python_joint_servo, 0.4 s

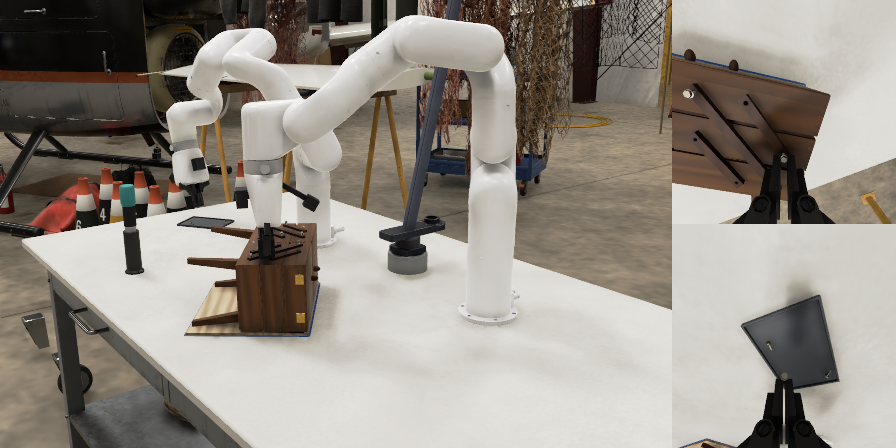R joints -13 29 -60 120 31 68 167, 232 -709 81, -2 31 -95, -98 -19 -4, 2. L joints 47 2 -19 123 0 56 2, 471 114 183, 1 0 -100, 44 90 1, 6. Camera 1191 1366 635, -56 -78 -27, -81 58 -2
right.servo_j([-0.222, 0.509, -1.048, 2.093, 0.547, 1.184, 2.913])
right.gripper.move(0.002)
left.servo_j([0.818, 0.032, -0.333, 2.140, 0.004, 0.970, 0.028])
left.gripper.move(0.006)

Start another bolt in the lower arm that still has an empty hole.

right.gripper.move(0.000)
left.servo_j([0.793, 0.017, -0.289, 2.163, 0.011, 0.963, -0.882])
left.gripper.move(0.000)
